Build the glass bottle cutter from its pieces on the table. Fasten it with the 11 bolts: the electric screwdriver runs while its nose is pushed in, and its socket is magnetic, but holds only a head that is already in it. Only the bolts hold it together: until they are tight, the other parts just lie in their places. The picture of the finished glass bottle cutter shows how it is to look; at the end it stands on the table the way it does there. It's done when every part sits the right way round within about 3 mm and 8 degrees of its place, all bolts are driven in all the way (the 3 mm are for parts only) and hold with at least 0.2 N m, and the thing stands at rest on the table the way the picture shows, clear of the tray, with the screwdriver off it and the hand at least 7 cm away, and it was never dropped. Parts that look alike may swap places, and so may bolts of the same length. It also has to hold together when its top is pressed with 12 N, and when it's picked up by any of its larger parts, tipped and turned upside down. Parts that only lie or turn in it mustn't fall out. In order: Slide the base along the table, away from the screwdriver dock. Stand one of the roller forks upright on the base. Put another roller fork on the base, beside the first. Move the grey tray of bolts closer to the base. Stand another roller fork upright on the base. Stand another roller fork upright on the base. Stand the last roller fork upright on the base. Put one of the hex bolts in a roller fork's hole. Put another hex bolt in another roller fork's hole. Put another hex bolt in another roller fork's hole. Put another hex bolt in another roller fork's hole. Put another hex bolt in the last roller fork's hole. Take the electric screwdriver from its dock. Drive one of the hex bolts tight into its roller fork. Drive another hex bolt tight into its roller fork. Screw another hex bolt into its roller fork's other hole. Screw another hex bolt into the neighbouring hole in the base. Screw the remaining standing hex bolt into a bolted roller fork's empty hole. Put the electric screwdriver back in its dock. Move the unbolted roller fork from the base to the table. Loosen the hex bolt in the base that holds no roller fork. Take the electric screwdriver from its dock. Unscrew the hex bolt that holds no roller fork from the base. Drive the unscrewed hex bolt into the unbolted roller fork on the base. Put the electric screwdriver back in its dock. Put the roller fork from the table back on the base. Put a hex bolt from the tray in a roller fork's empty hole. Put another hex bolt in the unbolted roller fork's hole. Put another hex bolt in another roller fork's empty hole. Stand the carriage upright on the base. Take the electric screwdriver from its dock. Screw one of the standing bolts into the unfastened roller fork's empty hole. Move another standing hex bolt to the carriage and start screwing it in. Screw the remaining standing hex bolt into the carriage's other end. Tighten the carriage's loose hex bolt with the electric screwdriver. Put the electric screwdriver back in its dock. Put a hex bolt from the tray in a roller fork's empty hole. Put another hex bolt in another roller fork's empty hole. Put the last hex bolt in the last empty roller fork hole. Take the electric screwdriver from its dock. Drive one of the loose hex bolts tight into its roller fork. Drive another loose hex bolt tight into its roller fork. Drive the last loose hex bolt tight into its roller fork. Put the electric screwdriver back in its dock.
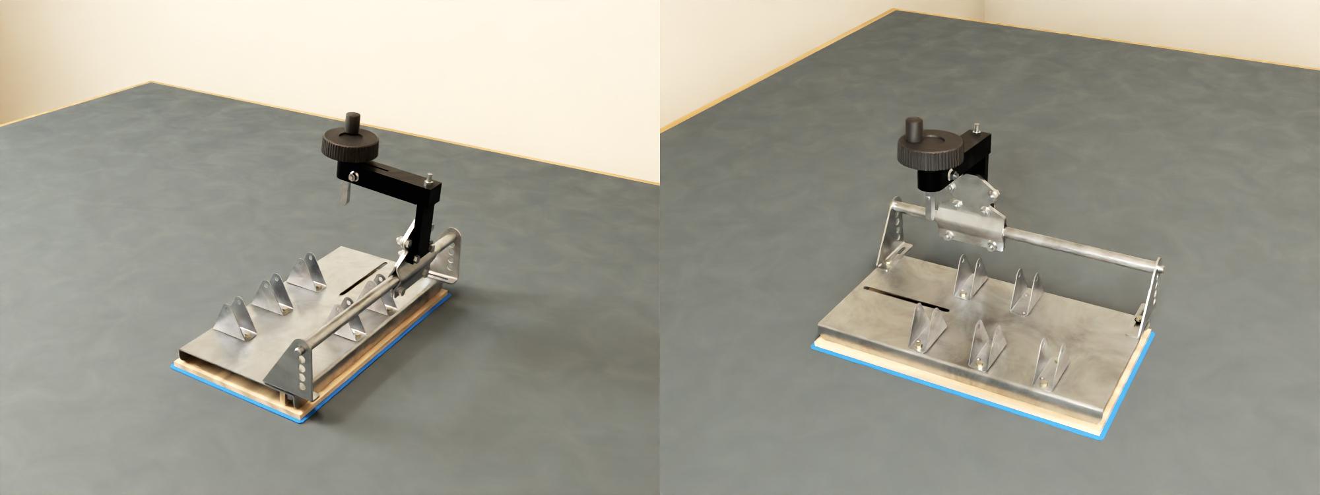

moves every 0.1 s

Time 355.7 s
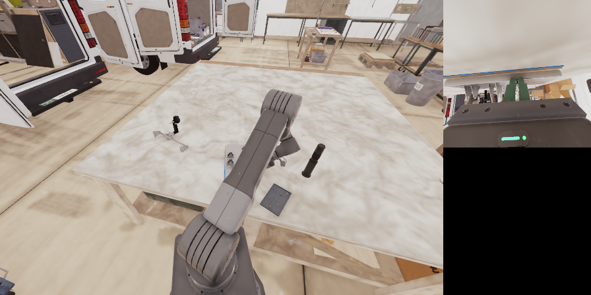C543 R538680406421561504495499400006e544568365

hold
hold
hold
R500499500500500499515
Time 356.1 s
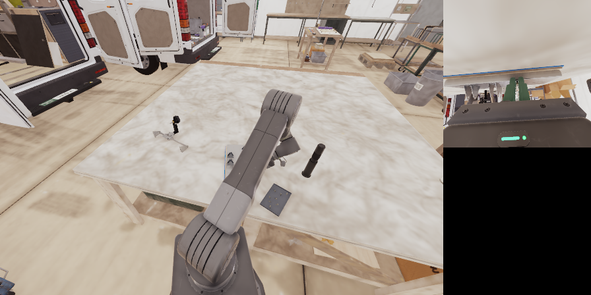C543 R538680406421561504495499400006e544568365

R500499500500500499503
hold
R501499499
R502498499
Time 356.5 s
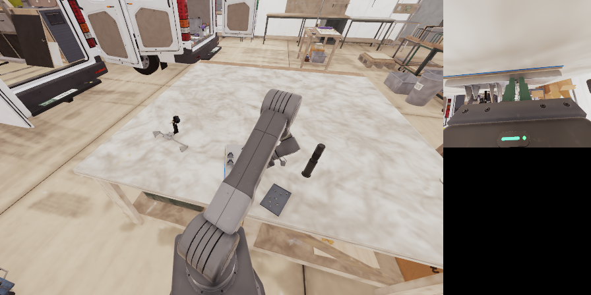C543 R538680405421561504495499400009e544568365

R503494499
R504490499
R505489499
R505491499
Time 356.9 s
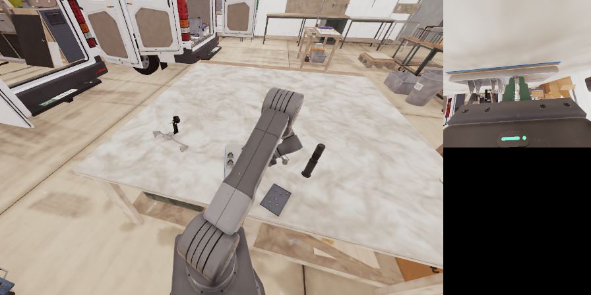C543 R540676405421561504495499400009e544566364

R504494499
hold
hold
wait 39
R499496499
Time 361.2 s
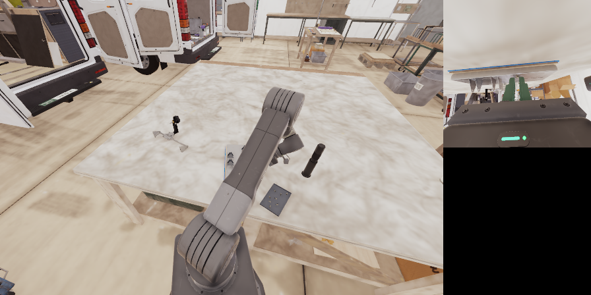C543 R541676405421561504495499400009e545566363

R499492498
R499484498
R500477499500500500507
R499474498499503501500
